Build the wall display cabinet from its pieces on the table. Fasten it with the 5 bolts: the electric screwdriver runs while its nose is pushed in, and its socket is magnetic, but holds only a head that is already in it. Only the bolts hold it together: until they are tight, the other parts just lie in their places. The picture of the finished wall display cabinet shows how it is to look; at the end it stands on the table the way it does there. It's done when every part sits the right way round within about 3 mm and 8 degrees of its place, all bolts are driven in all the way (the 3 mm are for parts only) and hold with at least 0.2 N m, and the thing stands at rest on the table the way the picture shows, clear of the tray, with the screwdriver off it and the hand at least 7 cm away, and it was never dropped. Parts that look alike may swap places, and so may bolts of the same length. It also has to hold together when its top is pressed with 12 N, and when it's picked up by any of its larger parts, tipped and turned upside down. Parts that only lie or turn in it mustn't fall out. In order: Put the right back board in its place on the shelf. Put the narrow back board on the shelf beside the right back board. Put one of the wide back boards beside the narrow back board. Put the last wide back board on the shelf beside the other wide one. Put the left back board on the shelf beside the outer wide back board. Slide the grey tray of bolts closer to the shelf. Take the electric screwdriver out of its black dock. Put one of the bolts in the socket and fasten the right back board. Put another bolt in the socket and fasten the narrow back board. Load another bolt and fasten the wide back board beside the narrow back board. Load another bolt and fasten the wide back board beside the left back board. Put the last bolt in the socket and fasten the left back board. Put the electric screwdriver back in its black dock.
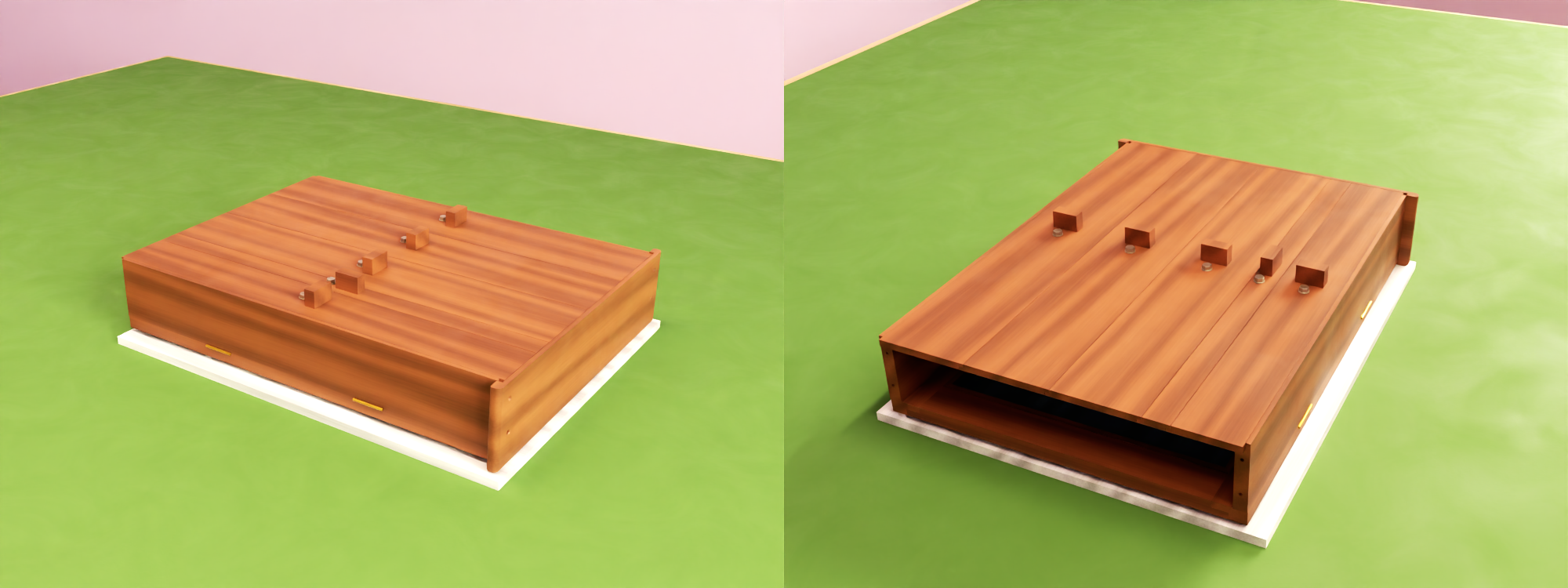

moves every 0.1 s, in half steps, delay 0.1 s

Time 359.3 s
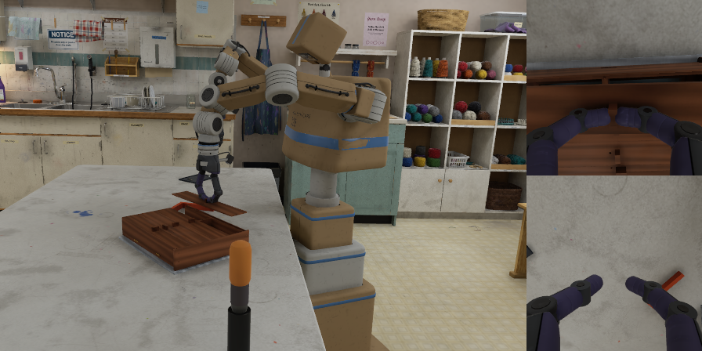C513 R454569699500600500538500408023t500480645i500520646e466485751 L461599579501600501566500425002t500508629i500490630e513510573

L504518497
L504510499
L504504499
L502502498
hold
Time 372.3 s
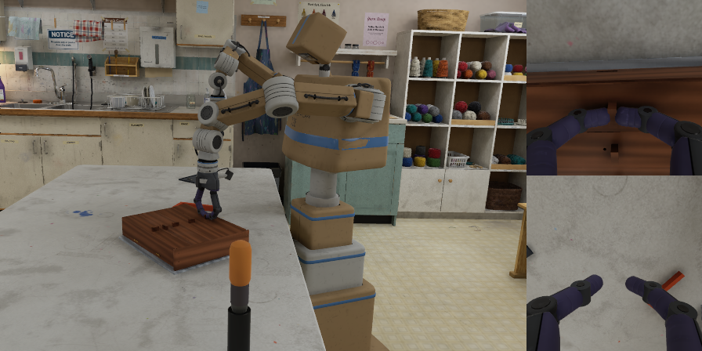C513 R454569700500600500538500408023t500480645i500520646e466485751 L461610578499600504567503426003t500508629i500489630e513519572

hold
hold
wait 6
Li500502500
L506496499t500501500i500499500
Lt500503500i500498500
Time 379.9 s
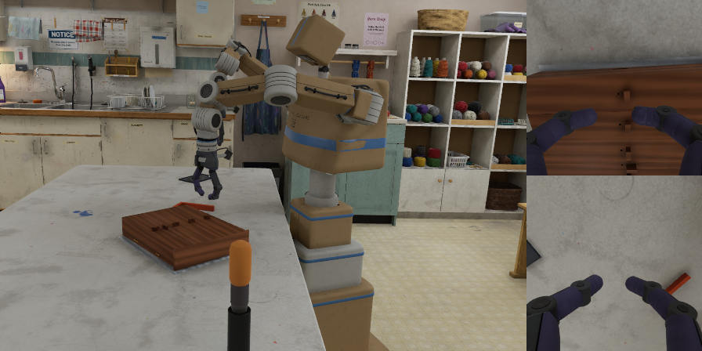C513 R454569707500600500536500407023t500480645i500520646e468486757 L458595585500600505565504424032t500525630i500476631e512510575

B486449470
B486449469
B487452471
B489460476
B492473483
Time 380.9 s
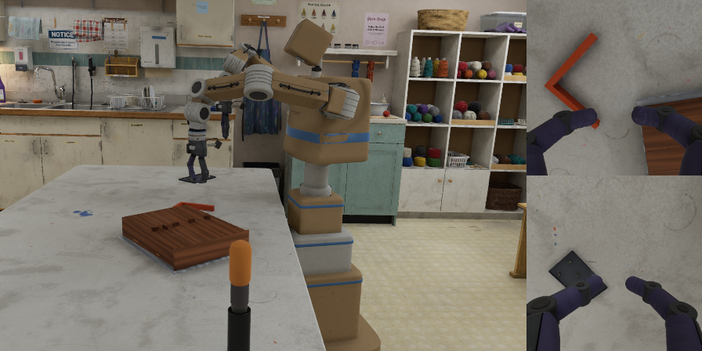C513 R457569751500600500524500403023t500480645i500520646e477486801 L446595630500600504555503416032t500524630i500476631e497511615

hold
hold
hold
hold
hold
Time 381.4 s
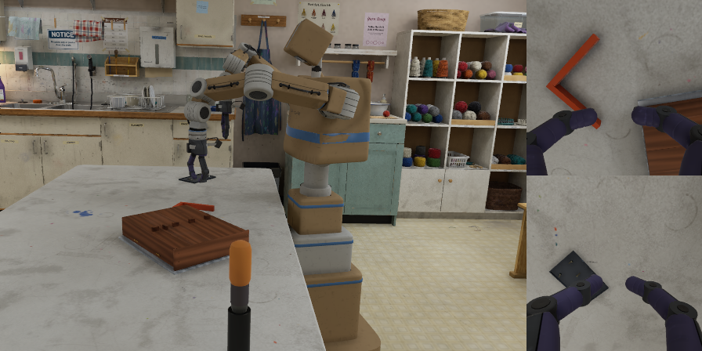C513 R457569752500600500524500403023t500480645i500520646e478486801 L446595631500600504555503416032t500524630i500476631e497510616

hold
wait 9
R498500502500502500500t500498500i500502500
R483506511500510500500
R467514519500518500500t500495500i500505500
R448522530500528500500
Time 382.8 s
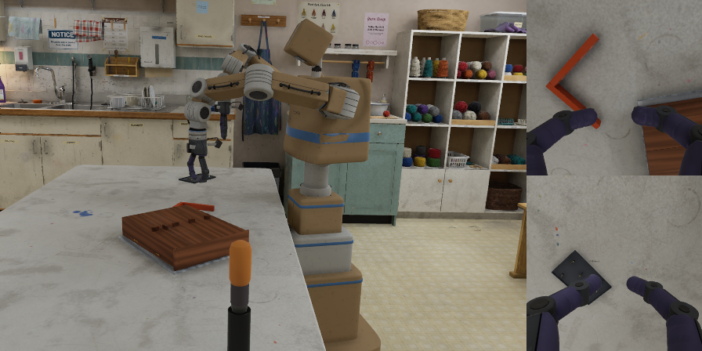C513 R454571753500600500519500402026t500478645i500521646e477487801 L446595631500600504555503416032t500524630i500476631e497510615

R433528539500534502500t500493500i500507500
R427530540500538502500
R427532538500538502500t500494500i500506500
R423532538502538502500
R423532538502538502500t500496500i500504500
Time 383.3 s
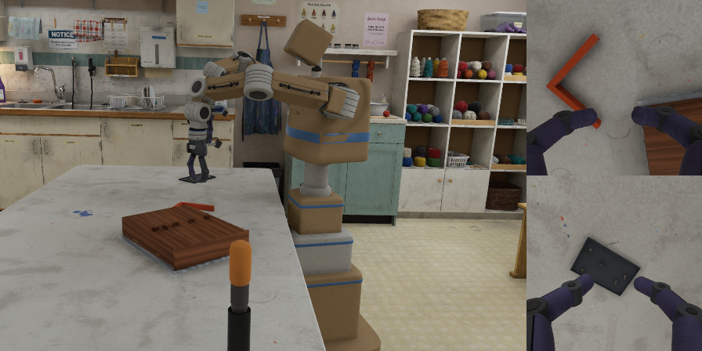C513 R435579764501600500487500401043t500469645i500529647e473494802 L446595631500600504555503416032t500524630i500476631e497510615

R425530540501540504500i500503500
R429530539501540504500
R433534539501538504500
R438538532500534502500
R451532524500530502500
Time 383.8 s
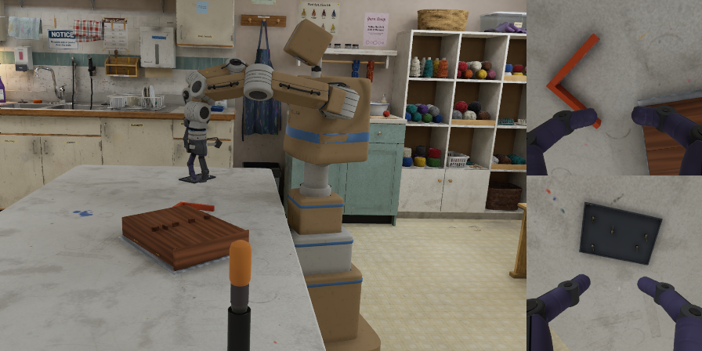C513 R416589776501600500454500411049t500466645i500533646e467503796 L446595631500600504555503416032t500524630i500476631e497510615

R466522515501522504500
R485508508
hold
R504496497
hold
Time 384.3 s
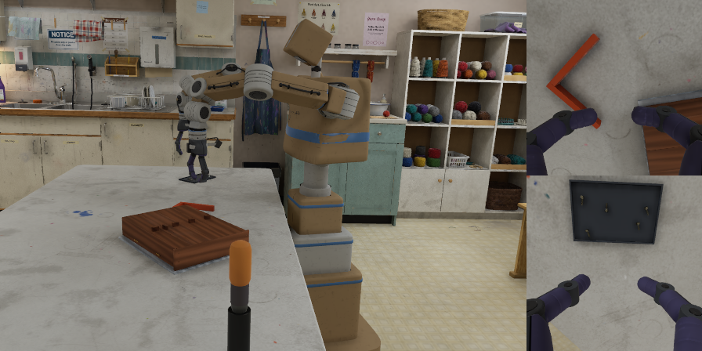C513 R410593779500600500443500418050t500466645i500533646e463509791 L446595631500600504555503416032t500524630i500476631e497510615

hold
hold
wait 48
R504500499
R506512499
R506526501
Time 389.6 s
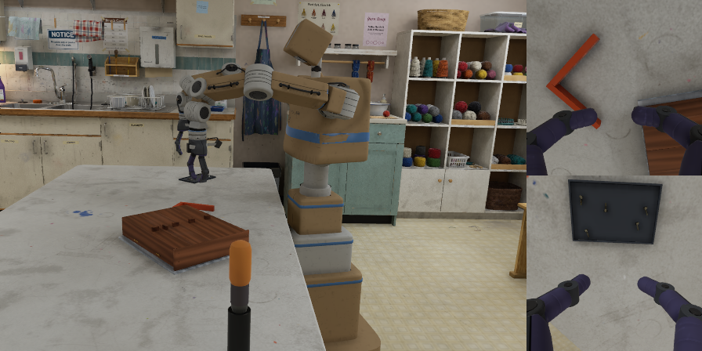C513 R410593779499600500443500418050t500466645i500533646e463509791 L446595631500600504555503416032t500524630i500476631e497510615

R508542501
R508554501e489548494
R508560499500502500500
R508562501
R506554499e494550487
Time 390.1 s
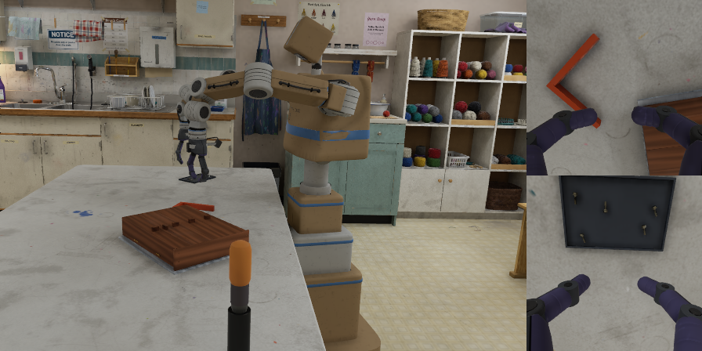C513 R410605779500600500443500418050t500466645i500533646e462517792 L446594631500600504555503416032t500524630i500476631e497509615

R504540497
R504530497
R504524497
R504518497
R502512498
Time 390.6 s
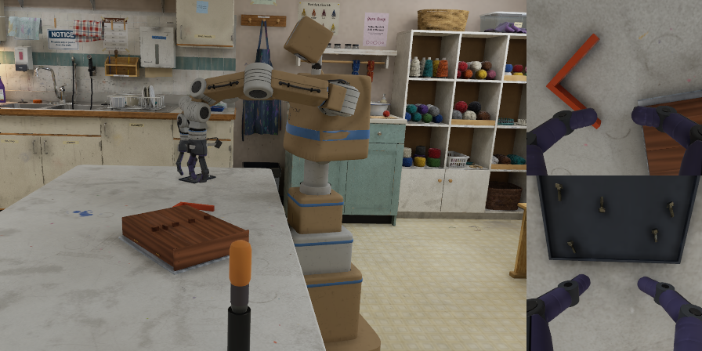C513 R411616779500600500443500418050t500466645i500533646e461526790 L446595631500600504555503416032t500524630i500476631e497509615

hold
R504498499
hold
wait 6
R504498499
R504500499
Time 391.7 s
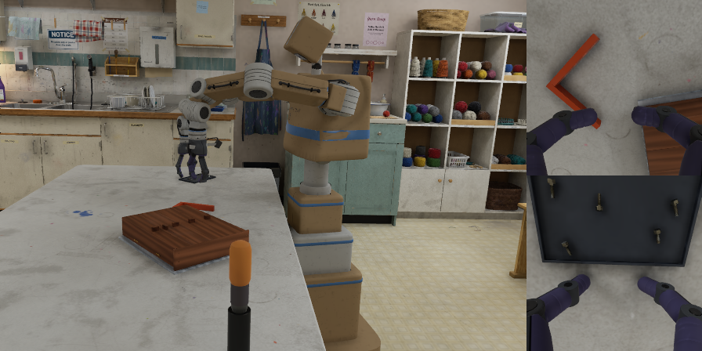C513 R410619779500600500443500418050t500466645i500533646e461528789 L446595631500600504555503416032t500524630i500476631e497509615

R506502499
R504496499
hold
hold
R506496499
hold
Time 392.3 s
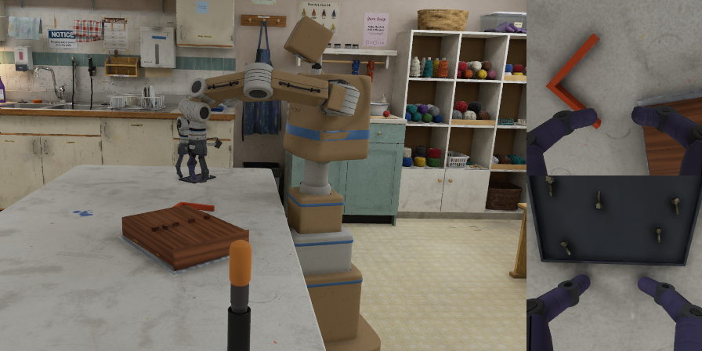C513 R410620779500600500443500418050t500466645i500533646e461528789 L446595631500600504555503416032t500524630i500476631e497509615

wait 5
R506496497
R510496496
R512494496
R515494494
R517494491502498500500
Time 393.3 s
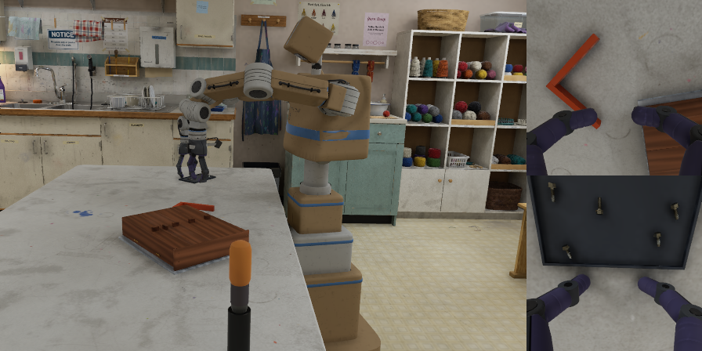C513 R411619778499600500443500418050t500466645i500533646e461528790 L446595631500600504555503416032t500524630i500476631e497509615

R522496486
R526496484500502500500
R535496478500504500500
R546498471500504498500t500500501
R553498465499504496500
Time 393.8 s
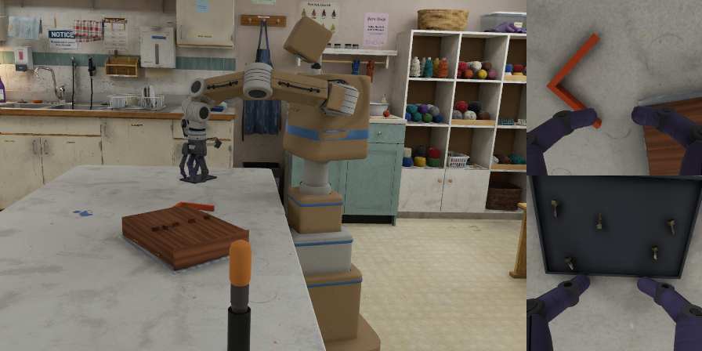C513 R416619775498600501442500419049t500466646i500532646e462526794 L445595631500600504555503416032t500524630i500476631e497509615

R555498465499506496500
R556498467498506498500i500501501
R556498469498506498500i500502501
R556498467499506496500
R553500463499504496500
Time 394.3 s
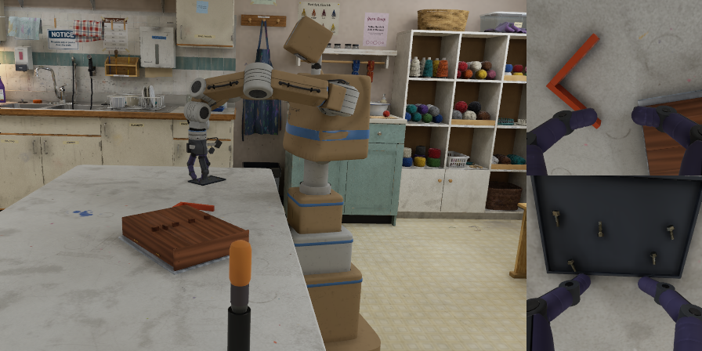C513 R427618768498600501437500422050t500467646i500534647e464526800 L446595631500600504555503416032t500524630i500476631e497509615

R555500461497504496500
R553498463497504496500
R553498463499504496500
R551498462499506496500i500499500
R550498460499506496500t500500499
